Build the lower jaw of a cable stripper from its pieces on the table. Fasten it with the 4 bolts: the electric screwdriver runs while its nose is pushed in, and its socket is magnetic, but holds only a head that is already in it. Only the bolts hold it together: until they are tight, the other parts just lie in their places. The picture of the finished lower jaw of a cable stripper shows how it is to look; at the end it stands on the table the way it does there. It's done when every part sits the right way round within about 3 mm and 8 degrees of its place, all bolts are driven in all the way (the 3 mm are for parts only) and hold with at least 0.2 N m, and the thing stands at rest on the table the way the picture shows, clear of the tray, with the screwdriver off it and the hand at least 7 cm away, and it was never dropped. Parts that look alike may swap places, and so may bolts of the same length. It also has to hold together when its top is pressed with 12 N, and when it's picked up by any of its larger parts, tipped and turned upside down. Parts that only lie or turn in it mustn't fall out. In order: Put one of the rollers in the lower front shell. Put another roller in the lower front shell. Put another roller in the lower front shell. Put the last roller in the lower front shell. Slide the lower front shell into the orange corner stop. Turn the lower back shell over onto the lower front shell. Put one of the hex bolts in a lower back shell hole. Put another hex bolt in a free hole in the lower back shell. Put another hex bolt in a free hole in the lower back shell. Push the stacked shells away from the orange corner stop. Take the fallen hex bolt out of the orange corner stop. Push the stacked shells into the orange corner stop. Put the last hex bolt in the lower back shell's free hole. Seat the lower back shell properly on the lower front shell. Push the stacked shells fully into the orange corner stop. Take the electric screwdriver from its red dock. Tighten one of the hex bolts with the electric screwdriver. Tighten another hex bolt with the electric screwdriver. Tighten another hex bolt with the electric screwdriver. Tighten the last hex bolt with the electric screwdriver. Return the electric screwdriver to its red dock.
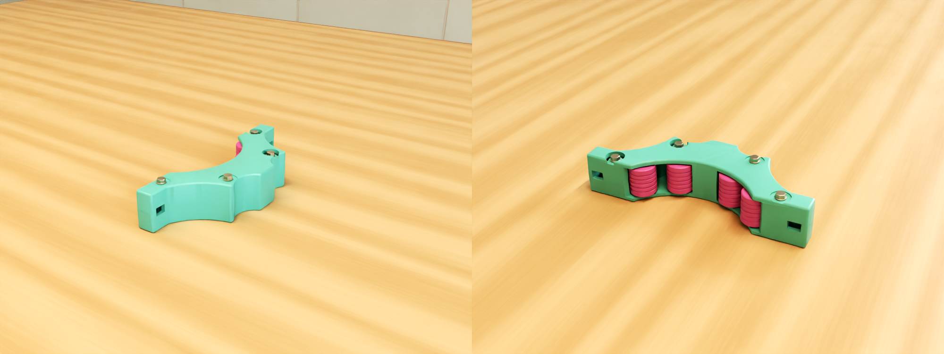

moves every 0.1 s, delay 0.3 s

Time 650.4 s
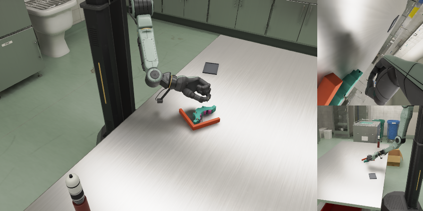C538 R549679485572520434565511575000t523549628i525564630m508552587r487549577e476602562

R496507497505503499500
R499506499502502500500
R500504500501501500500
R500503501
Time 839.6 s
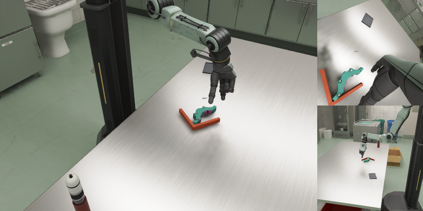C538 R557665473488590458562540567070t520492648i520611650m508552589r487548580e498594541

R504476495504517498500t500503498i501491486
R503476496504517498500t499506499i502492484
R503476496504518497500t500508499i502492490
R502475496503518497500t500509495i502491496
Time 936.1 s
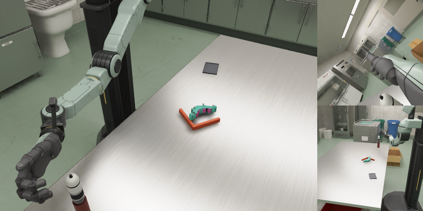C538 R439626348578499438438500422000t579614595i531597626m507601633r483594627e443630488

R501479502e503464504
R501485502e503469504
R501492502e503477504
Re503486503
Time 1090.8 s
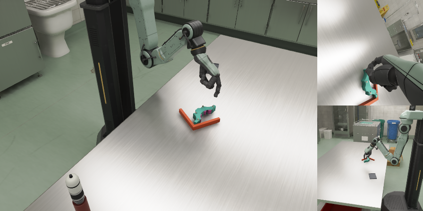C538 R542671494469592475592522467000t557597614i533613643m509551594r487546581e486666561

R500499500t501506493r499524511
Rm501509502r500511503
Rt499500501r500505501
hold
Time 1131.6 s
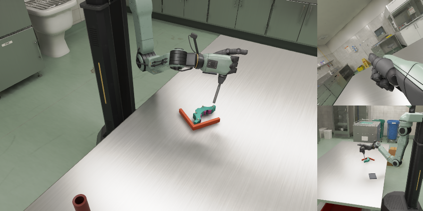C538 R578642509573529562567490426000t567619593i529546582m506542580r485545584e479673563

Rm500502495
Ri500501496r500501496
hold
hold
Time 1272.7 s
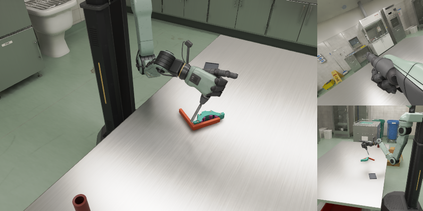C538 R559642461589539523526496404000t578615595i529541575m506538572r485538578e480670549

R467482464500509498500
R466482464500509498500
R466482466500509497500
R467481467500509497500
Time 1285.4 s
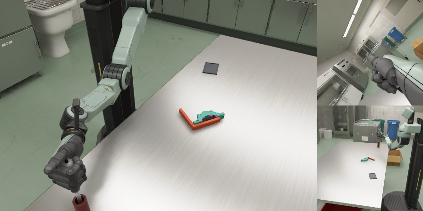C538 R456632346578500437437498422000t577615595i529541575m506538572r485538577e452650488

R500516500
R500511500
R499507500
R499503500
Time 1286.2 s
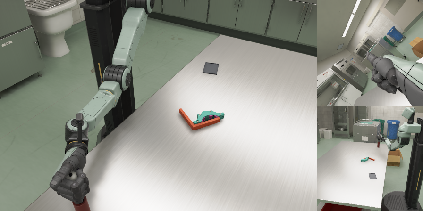C538 R455643346578500437437498422000t577615595i529541575m506538572r485538577e452651488

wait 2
R500500500
R500501500
R500501501
R500501501
R500502500
hold
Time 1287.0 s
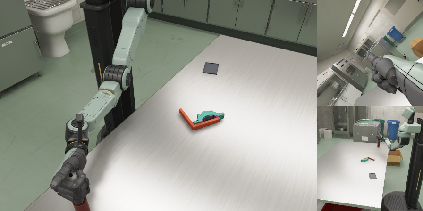C538 R455643346578500437437498422000t577615595i529541575m506538572r485538577e452651488

R500502500
R500502500
R500502500
R500503500
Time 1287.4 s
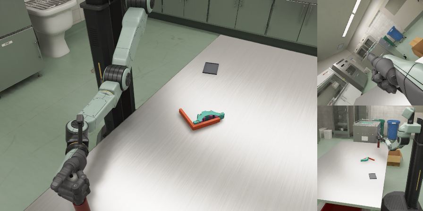C538 R455644346578500437437498422000t577615595i529541575m506538572r485538577e452651488

R500499500
hold
hold
hold
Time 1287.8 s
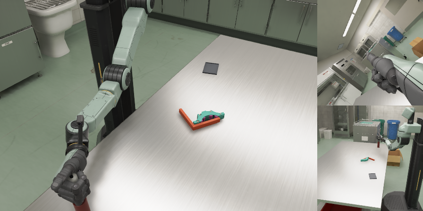C538 R455644346578501437438497422000t577615595i529541575m506538572r485538577e452651488

hold
hold
hold
hold
hold
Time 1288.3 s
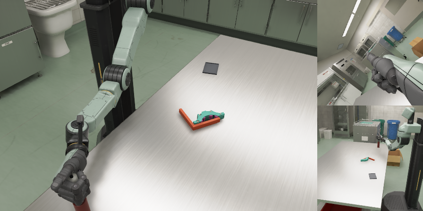C538 R455644346578500437437497422000t577615595i529541575m506538572r485538577e452651488

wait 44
R500500500i500502496m501502496r500501497
R500500500500501499500i499505510m501504512r500505510
Rt501499500i499521535m500521541r500524535
R501500500501500500500t502499500i501548546m500555557r498547545
Ri500550534m500554540r498544530
Ri500532514r498526511
Ri501512504m500515504r499512504
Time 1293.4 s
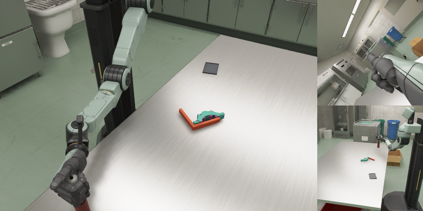C538 R455644346578499437437498422000t578615595i530553601m506550603r485552604e452651488

Ri501504501m500507503r500508503
hold
Rm500502500
hold
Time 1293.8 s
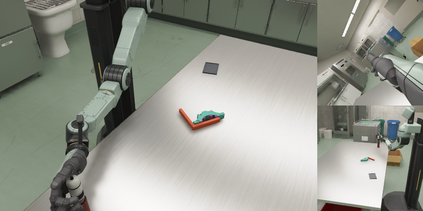C538 R455644346578500437437498422000t579614595i529595626m506599633r483591626e452651488

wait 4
R498500501
R493500502
R486499503
R478497505
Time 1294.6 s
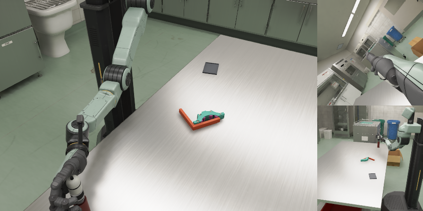C538 R455644346578500437437498422000t579614595i530597625m506601633r483595627e452651488

R474497506
R471498506
R475498505
R482498504
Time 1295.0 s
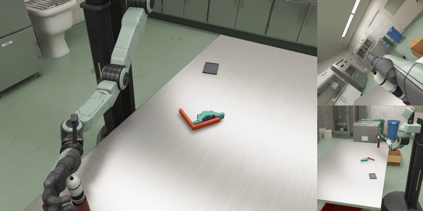C538 R448644347578500437437498422000t579614595i530597625m506601633r483595627e447650489

R491499502
hold
hold
hold
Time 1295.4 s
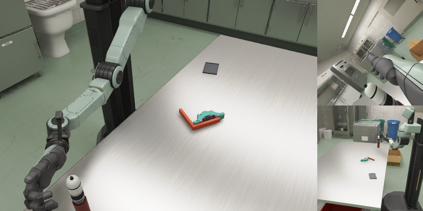C538 R438643349578500437437498422000t579614595i530597625m506601633r483595627e443648489

hold
hold
hold
hold
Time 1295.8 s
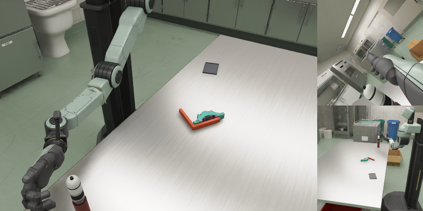C538 R438643349578500437437498422000t579614595i530597625m506601633r483595627e443648489

hold
hold
hold
hold
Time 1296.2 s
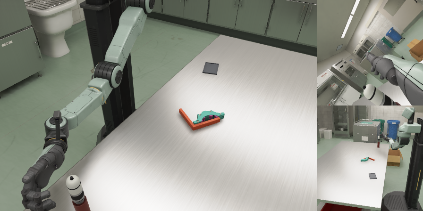C538 R438643349578500437437498422000t579614595i530597625m506601633r483595627e443648489

done
